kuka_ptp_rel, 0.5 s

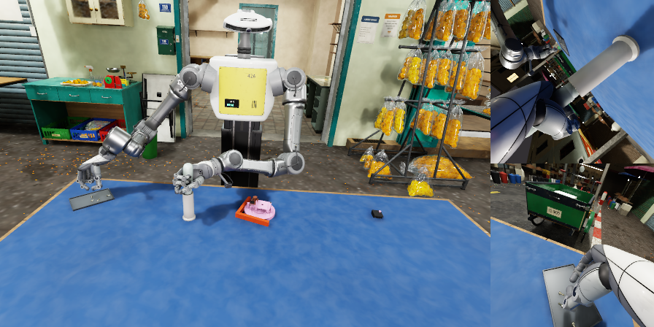R joints -2 42 -4 113 4 -97 109, 492 -573 50, 31 2 -95, -3 -100 -4, 0, tips 18 38 122, 19 63 124, 7 47 80, -11 43 71. L joints 27 6 -54 96 -7 -26 -61, 630 -176 153, 97 -25 -6, 26 96 13, 0, tips 18 -47 133, 18 -60 135, 7 -45 82, -10 -40 78. Torso joints 714. Base. Camera 1391 39 628, -90 -1 -43, -3 100 5

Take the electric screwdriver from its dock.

R: PTP_REL {A1 0.46, A2 -0.48, A3 -0.62, A4 0.06, A5 -0.56, A6 -0.49, A7 0.26}
R: GRIP(0.0)
L: PTP_REL {A1 0.61, A2 0.40, A3 -0.07, A4 1.06, A5 0.39, A6 -1.10, A7 0.33}
L: SET_middle({middle_x -0.2, middle_y 1.1, middle_z -1.0})
